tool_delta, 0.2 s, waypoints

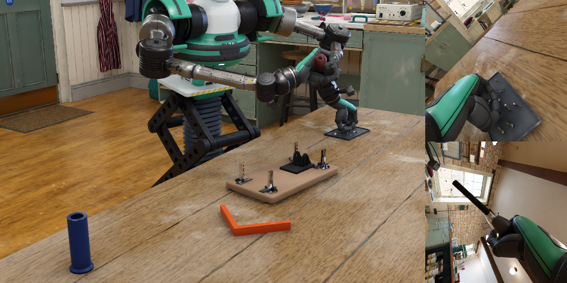R 349 301 1520, 97 16 -17, 23 -67 71, 0, tips 35 62 103, 20 36 70, 6 35 71, -9 30 68, -22 29 67. L 461 593 1916, 4 100 -6, -80 0 -60, 0, tips 18 -40 105, 19 -54 107, 6 -45 65, -10 -42 58, -22 -41 52. Base. Camera 594, 0 31 95, 100 1 0

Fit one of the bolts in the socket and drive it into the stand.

R499500500500501501500t499503499i500509488m500506483r498510480l501510478 L501501479500500500500t500498499i500501500m500500502r500500501l501501500 B500501500
